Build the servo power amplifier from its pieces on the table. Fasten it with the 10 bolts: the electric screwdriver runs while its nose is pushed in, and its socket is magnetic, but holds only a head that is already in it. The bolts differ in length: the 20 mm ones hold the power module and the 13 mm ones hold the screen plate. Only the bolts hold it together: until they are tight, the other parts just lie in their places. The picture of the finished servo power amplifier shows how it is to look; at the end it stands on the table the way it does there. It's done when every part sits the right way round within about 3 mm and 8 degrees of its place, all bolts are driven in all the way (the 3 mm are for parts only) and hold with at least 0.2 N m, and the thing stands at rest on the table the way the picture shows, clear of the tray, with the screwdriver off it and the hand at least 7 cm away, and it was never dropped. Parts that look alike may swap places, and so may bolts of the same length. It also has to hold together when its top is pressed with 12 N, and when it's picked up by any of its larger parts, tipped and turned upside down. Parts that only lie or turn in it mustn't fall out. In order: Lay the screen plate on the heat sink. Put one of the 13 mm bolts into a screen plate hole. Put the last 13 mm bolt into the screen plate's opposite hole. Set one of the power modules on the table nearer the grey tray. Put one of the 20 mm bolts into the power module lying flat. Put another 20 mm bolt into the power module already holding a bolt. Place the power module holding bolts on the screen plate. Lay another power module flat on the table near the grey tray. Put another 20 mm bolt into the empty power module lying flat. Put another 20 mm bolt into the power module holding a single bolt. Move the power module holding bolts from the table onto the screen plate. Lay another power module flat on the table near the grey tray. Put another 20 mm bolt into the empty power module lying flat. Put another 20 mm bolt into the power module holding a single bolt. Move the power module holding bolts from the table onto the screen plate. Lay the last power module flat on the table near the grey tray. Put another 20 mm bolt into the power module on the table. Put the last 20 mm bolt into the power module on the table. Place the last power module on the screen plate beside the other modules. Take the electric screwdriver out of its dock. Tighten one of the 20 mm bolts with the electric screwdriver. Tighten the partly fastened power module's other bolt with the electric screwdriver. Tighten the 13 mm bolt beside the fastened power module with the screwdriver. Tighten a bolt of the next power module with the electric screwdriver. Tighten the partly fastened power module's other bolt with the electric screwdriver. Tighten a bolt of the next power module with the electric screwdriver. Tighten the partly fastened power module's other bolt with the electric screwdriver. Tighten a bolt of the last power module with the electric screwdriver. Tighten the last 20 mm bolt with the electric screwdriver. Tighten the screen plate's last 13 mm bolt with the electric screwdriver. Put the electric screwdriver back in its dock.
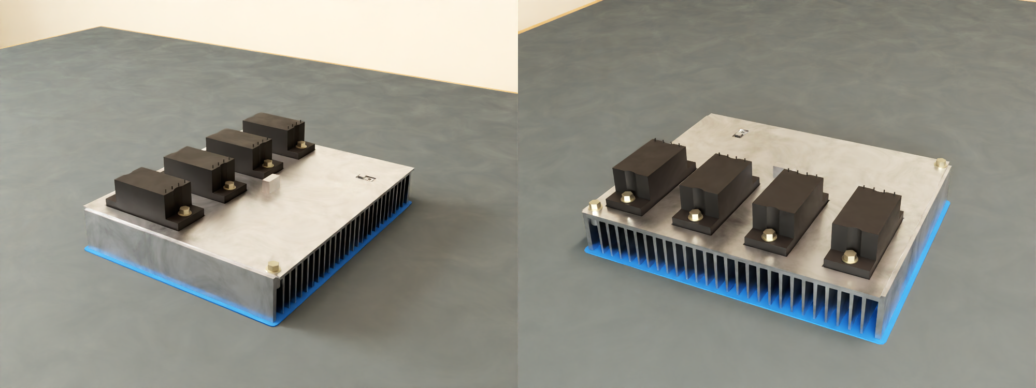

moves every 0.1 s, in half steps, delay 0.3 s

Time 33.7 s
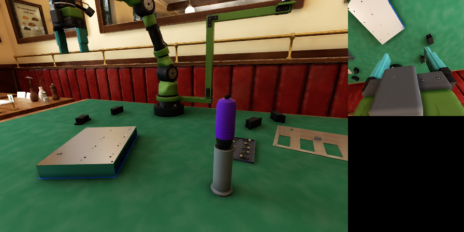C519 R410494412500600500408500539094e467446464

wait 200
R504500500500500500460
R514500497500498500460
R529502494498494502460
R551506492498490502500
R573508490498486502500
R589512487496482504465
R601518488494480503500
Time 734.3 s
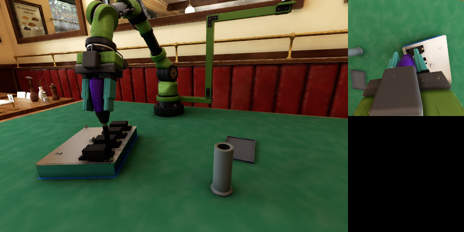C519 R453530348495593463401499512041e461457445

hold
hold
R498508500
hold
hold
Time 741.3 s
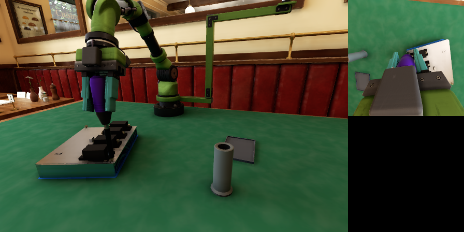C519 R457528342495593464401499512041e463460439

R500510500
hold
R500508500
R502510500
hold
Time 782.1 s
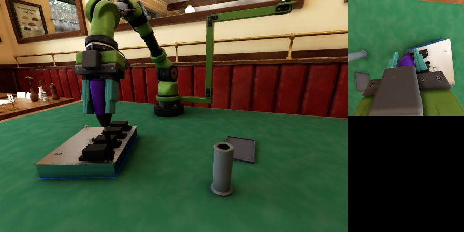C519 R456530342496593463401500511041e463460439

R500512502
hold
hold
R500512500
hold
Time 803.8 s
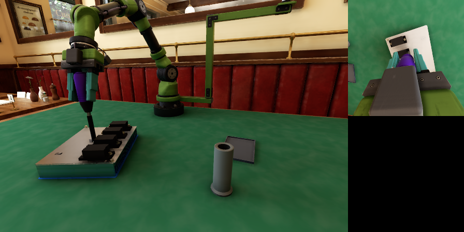C519 R436527364496593464401500512041e459452456

hold
hold
R500506502
hold
hold
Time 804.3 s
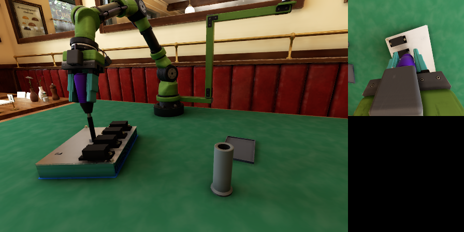C519 R436527364496593464401500512041e459452456

hold
hold
R502506502
hold
R502508502
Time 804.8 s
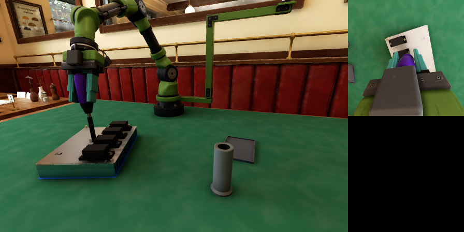C519 R436528364496593464401500512041e459452456

R500510502
R502512502
R502512502
R502512502
hold
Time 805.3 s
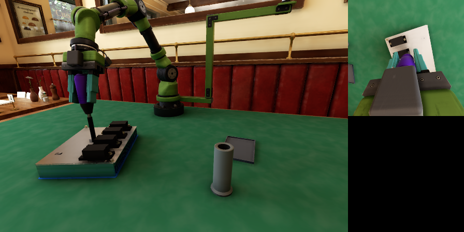C519 R436528364496593464401500512041e459452456

R500512502
hold
hold
hold
hold
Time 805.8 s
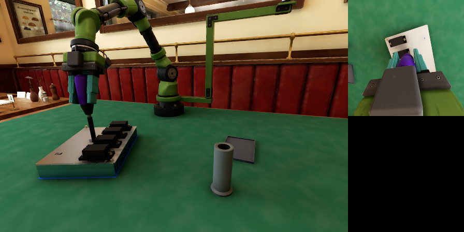C519 R436529364496593464401500512041e458452456

hold
hold
R500512502
hold
R500512502
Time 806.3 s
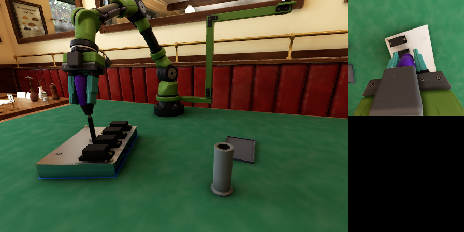C519 R436529364496593464401500512041e458452456

hold
hold
R500512502
hold
hold
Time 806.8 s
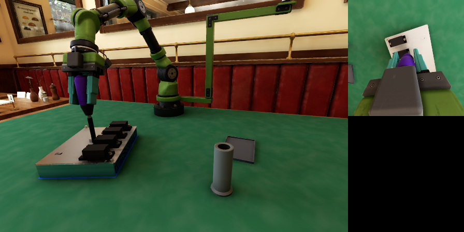C519 R436529364496593465401500512041e458452456

R500512502
hold
R500512502
hold
R500512502
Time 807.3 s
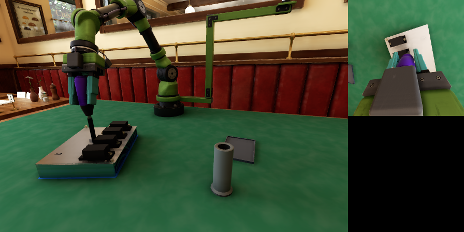C519 R436529364496593465401500512041e458452455

hold
R502512502
hold
R500512502
R500512502
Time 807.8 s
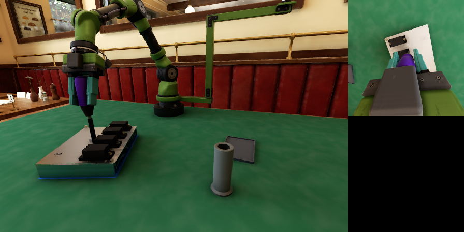C519 R436530364496593465401500512041e458452455

hold
R502512502
hold
hold
hold
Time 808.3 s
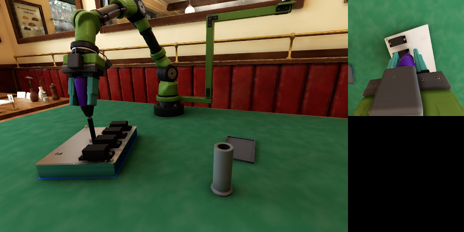C519 R436530364496593464401500511041e458452455

hold
hold
hold
hold
hold
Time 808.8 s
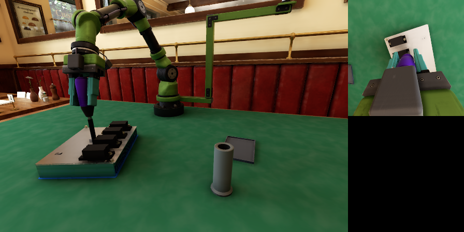C519 R436530364496593464401500511041e458452455

hold
R500512502
hold
hold
hold
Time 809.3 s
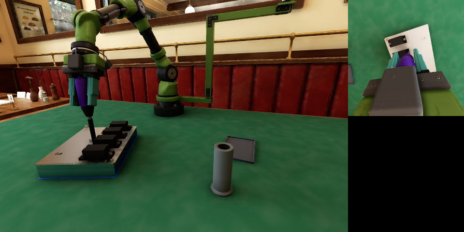C519 R436530364496593464401500511041e458452455

hold
hold
hold
hold
hold
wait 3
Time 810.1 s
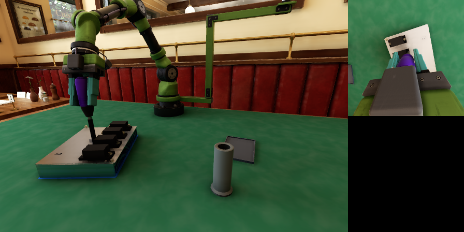C519 R436530364496593464401500511041e458452455

hold
hold
hold
hold
hold
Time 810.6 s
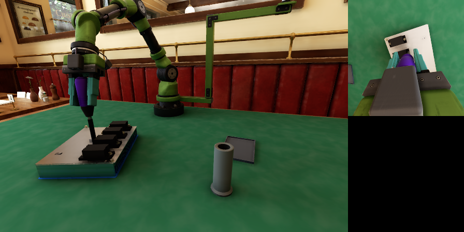C519 R436530364496593464401500511041e458452455

hold
hold
hold
hold
hold
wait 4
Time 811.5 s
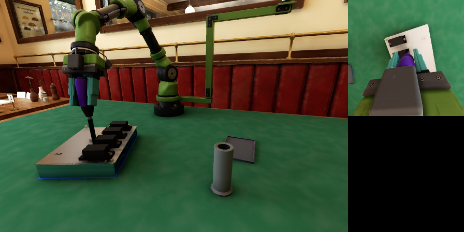C519 R436530364496593464401500511041e458452455

hold
hold
hold
hold
hold
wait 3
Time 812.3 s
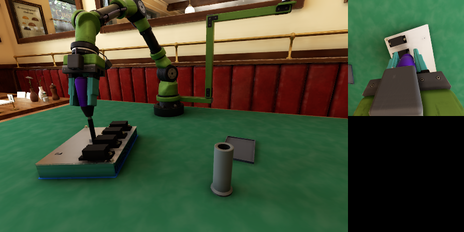C519 R436530364496593464401500511041e458452455

hold
hold
hold
hold
hold
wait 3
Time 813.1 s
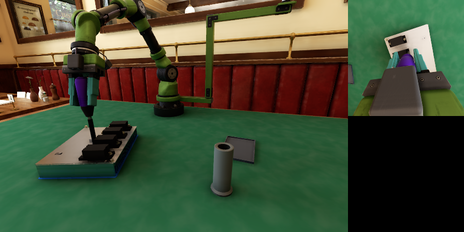C519 R436530364496593464401500511041e458452455

hold
hold
hold
hold
hold
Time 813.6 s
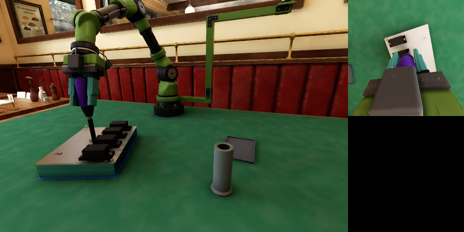C519 R436530364496593464401500511041e458452455

hold
hold
hold
hold
hold
hold
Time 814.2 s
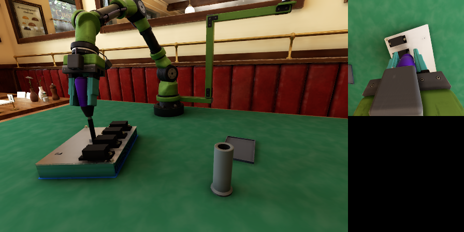C519 R436530364496593464401500512041e458452455

hold
hold
hold
hold
hold
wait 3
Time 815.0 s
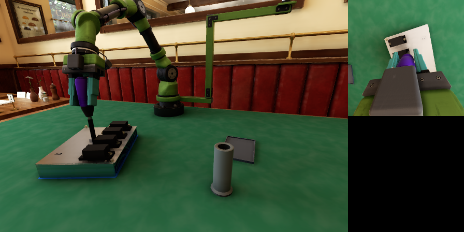C519 R436530364496593464401500512041e458452455

hold
hold
hold
hold
hold
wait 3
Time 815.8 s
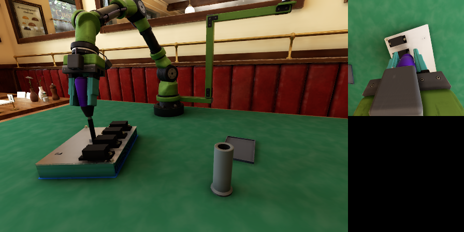C519 R436530364496593465401500512041e458452455

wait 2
R502508502
R502504502
R502494500
R500486500
R500476500
R500464502e499496508
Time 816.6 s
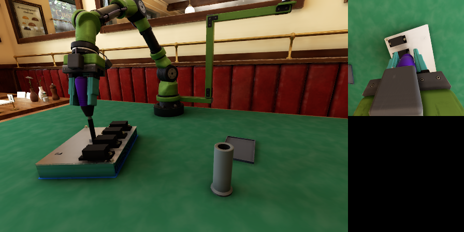C519 R436530364496593464401500512041e458452456

R499462508
R497466518
R499476534
R500490552
R499498556
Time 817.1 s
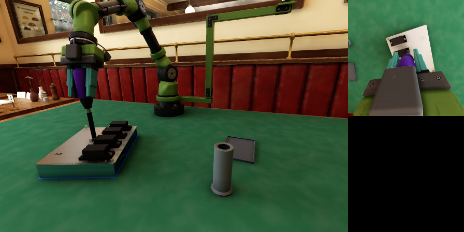C519 R436523365496594465401500512041e459451457

R500504552
R499510536502500498500
R498516520
R501518508
R502514502
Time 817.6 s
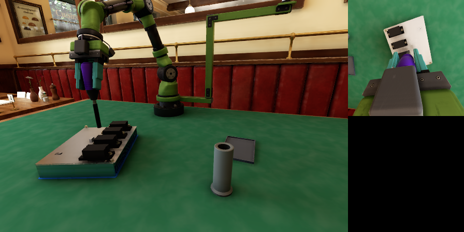C519 R435521377496594465401500512041e465446467

R502510500
hold
R500500500
hold
hold
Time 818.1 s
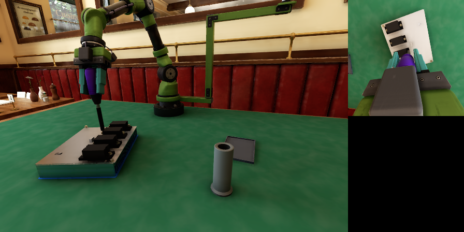C519 R436525380497594466401501511041e465446467

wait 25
R500500498
hold
R500500498
R500502500
R500504500
R500504500
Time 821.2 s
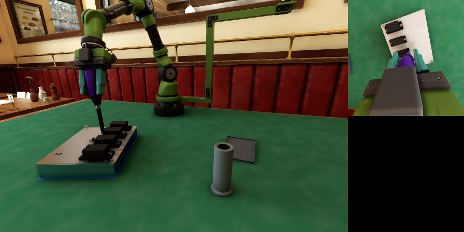C519 R436526379497594466401501511041e465446467

R500504500
R500506500
R500508502
R500508502
R500508502
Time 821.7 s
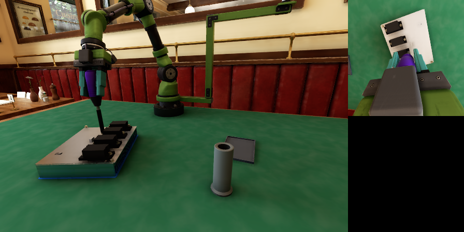C519 R436527379497594466401501511041e465446467

R500510500
hold
R502508500
hold
hold
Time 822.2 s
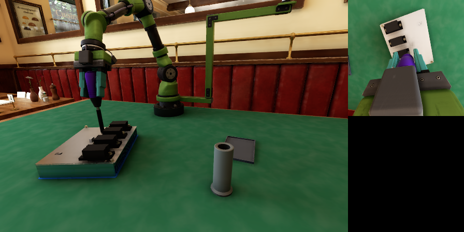C519 R435527379497594466401501512041e464446467

hold
hold
hold
hold
hold
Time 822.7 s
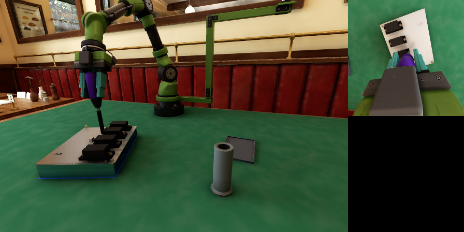C519 R436528379497594466401501512041e464447467

R500506500
hold
R500508502
R500510502
R500510502
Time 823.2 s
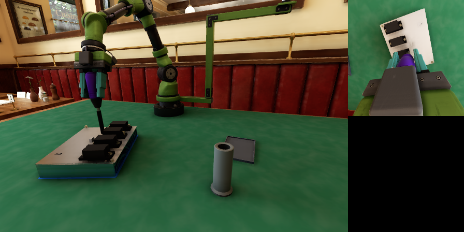C519 R436528379497594466401501512041e464447467

R500512500
hold
hold
hold
hold
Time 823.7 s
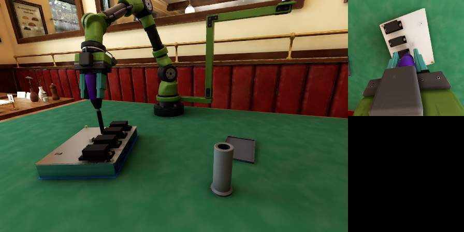C519 R435529379497594466401501512041e464447466

R502510502
hold
hold
R500510500
hold
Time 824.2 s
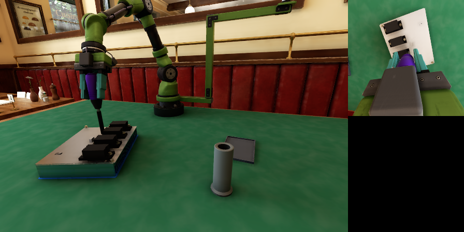C519 R436529379497594466401501511041e464447466

hold
R502510502
hold
R500510500
R500512500
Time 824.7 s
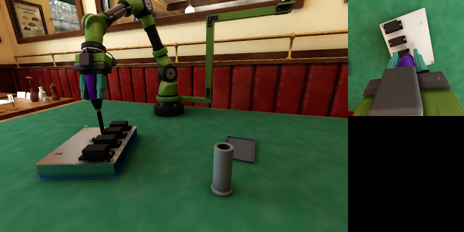C519 R436529379497594466401501511041e464447466

hold
hold
hold
hold
R502510500
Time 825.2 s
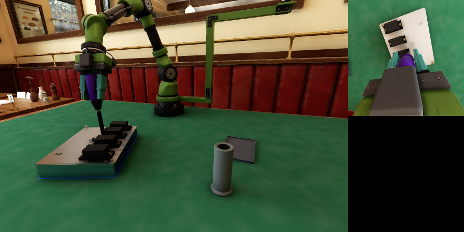C519 R436529379497594466401501511041e464447466

R502510500
hold
R502510500
hold
R500510500
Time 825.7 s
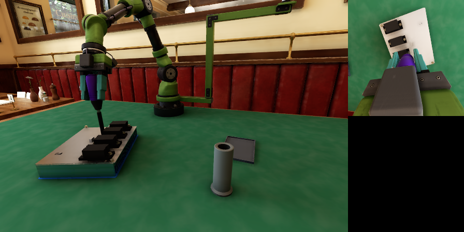C519 R436530379497594466401501511041e464447466

hold
R500510500
hold
R500510500
hold
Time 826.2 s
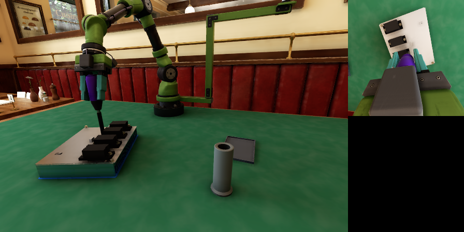C519 R436530379497594466401501512041e464447466

hold
hold
hold
hold
hold
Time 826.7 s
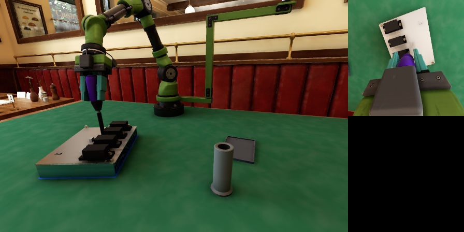C519 R435530379497594466401501512041e463447466

hold
hold
hold
hold
hold
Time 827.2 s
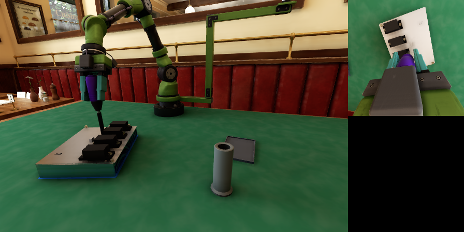C519 R436530379497594466401501511041e463447466

hold
hold
R500506500
R500502500
R500494500
R502484502
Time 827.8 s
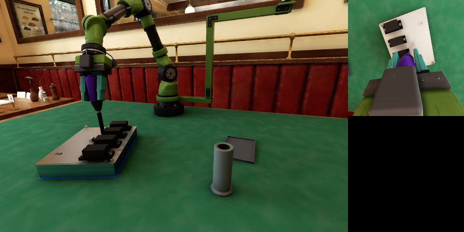C519 R436530379497594466401501512041e463447466

R502474502
R500462500
R504464498
R516468497
R536478499
